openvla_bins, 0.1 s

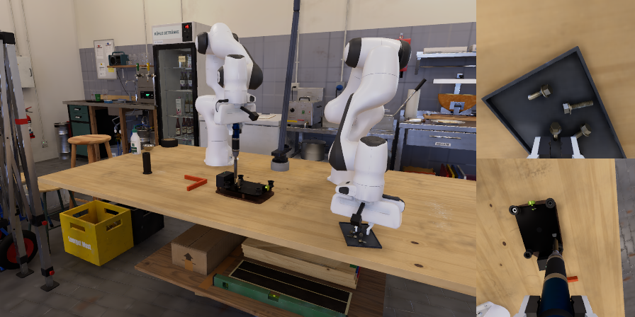R -10 -108 1195, 0 97 25, -68 18 -71, 30. L 387 219 942, 0 97 25, -81 -15 57, 10. Camera 1229, 0 -97 -25

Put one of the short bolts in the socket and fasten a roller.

128 129 128 128 128 128 0 128 129 128 128 128 128 31
